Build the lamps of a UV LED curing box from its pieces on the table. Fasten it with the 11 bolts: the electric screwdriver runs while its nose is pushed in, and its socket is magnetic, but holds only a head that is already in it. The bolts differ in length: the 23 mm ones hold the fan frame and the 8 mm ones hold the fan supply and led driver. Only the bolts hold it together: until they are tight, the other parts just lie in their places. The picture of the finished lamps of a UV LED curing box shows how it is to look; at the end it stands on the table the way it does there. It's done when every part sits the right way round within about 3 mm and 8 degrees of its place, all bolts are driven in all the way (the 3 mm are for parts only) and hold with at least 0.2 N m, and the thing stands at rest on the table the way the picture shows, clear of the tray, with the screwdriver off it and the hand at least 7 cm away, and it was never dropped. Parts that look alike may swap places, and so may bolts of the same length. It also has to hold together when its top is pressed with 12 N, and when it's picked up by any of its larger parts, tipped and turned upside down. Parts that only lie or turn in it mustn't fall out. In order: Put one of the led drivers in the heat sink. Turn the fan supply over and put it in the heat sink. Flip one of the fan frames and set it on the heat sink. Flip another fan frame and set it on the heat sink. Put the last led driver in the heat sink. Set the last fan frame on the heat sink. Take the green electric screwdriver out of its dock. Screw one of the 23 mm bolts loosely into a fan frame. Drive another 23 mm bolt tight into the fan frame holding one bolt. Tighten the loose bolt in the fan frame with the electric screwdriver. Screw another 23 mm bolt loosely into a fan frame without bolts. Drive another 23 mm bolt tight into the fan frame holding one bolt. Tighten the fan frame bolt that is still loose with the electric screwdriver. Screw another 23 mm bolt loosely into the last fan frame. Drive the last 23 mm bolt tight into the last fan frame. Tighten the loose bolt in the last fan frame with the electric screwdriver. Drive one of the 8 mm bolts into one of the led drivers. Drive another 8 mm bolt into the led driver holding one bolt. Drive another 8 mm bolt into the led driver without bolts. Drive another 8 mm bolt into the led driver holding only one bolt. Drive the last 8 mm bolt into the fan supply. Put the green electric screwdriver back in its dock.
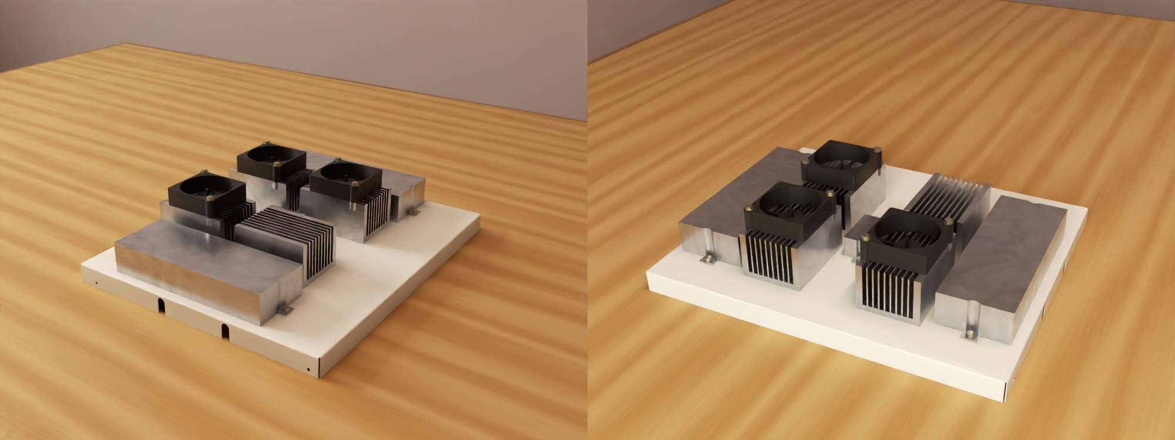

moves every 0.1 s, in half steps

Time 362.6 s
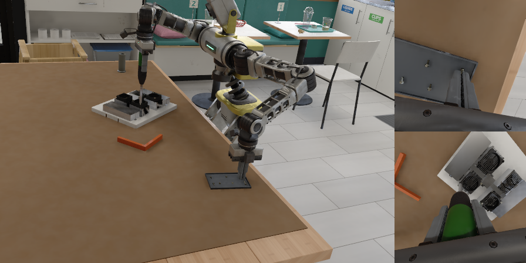C526 R457646679499600500462500592037e457602751 L562704576500600500596500527002e611620620

L500500500500500500508
L500498500
L500494500
L501486502
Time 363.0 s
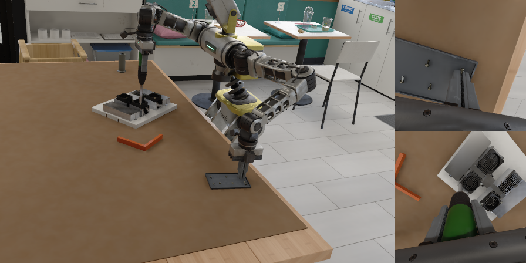C526 R457646679499600500462500592037e457602751 L562704576500600500596500527002e611620620

L501482502
L500484500
L499490498
L499494498
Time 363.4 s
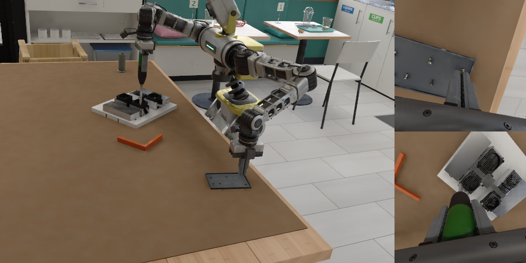C526 R457646679499600500462500592037e457602751 L562701577500600500596500527002e612619620

L500498500
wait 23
R500498500
R500496500
R500494500
hold
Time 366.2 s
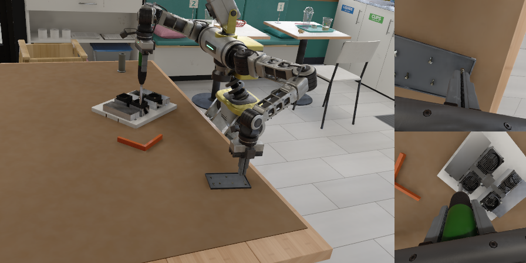C526 R457646679499600500462500592037e457602751 L562700577500600500596500527002e612619621

R503496500
R503500500
hold
R498502501
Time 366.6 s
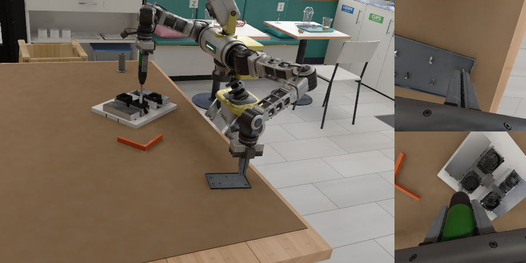C526 R458646679498600500462500592037e457602751 L562700577500600500596500527002e612619621

hold
hold
hold
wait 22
R500500500 L494498508503500500500
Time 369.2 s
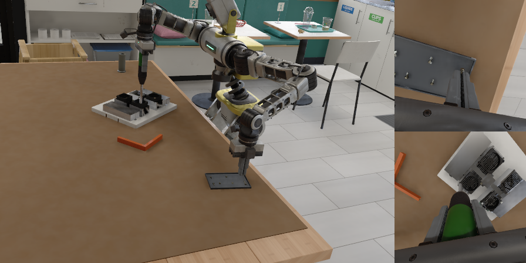C526 R458647679499600499462500592037e457602751 L562700577500600500596500527002e612619621

R500502500 L483496520508500503500
R500504500 L466494540517498507500
R500508500 L449492560523498509500
R500510500 L438490575529498512500e489514491
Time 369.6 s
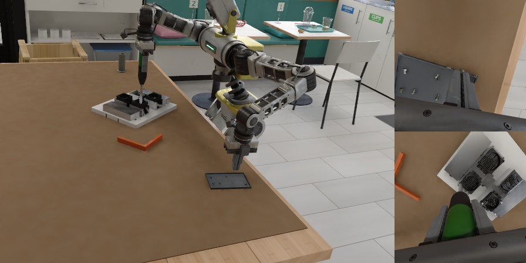C526 R458647679498600500462500592037e457602751 L555699585496599512596501528002e611620619

L433488579533498514500
R500506500 L432486580535498513500
L430486581535498513500
L431486583535496513500
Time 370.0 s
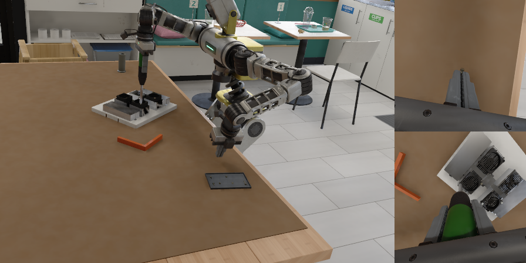C526 R458647679498600500462500592037e457603751 L540696603486592536595503530002e607622616

L432486580533496514500
L432484580533498514500
L432482580533498511500
L432482580533498511500
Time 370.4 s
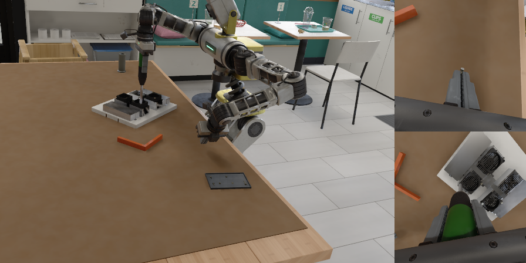C526 R458647679498600500462500592037e457603751 L525692621477579557594504533002e601625612

L430482578535498513500
L432482577535498513500
L432482577533498511500
L433480579533498511500
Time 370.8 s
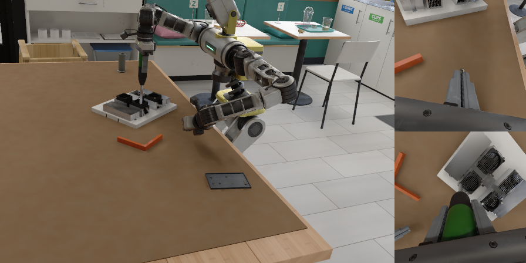C526 R458647679498600500462500592037e457603751 L509688638470559575594503535002e591628608

L433480579535498513500
L433480576535498513500
L434480573533498511500e439520487
L434480573532498512500
